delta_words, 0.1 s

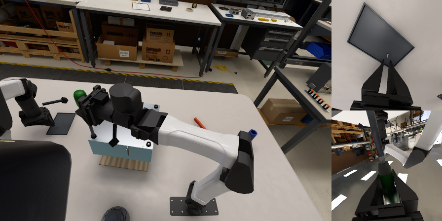R -219 402 368, -92 9 39, -39 2 -92, 29. L -486 698 532, 0 100 0, 50 0 -87, 14. Camera 1497, 9 71 70, 99 -12 0

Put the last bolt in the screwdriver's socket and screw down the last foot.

R right 0 close 10 L left 1 down 1 near 2 open 1
